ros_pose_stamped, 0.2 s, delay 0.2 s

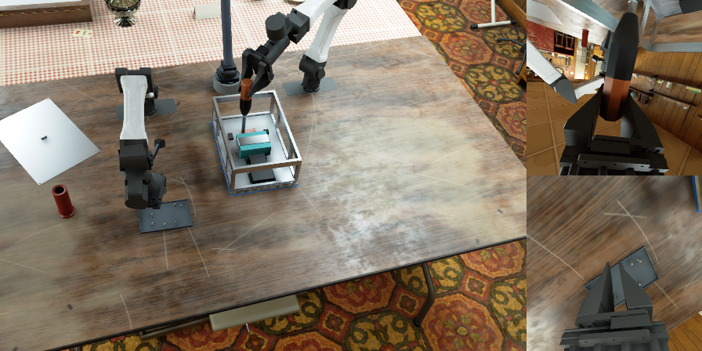R 444 -313 806, -5 29 -96, 38 89 25, 15. L 274 -24 985, 55 -77 -33, 81 58 0, 34. Camera 1401 -410 2071, -58 25 -78, 29 95 9
right_pose: {position: {x: 0.4443, y: -0.3126, z: 0.8060}, orientation: {x: -0.188, y: -0.971, z: -0.139, w: 0.054}}
right_gripper: {position: 0.0152}
left_pose: {position: {x: 0.2743, y: -0.0236, z: 0.9848}, orientation: {x: 0.374, y: 0.725, z: -0.264, w: 0.514}}
left_gripper: {position: 0.0338}

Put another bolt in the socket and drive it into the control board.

right_pose: {position: {x: 0.4695, y: -0.3341, z: 0.7956}, orientation: {x: -0.078, y: -0.994, z: -0.073, w: 0.022}}
right_gripper: {position: 0.0181}
left_pose: {position: {x: 0.2744, y: -0.0237, z: 0.9849}, orientation: {x: 0.374, y: 0.725, z: -0.264, w: 0.514}}
left_gripper: {position: 0.0237}
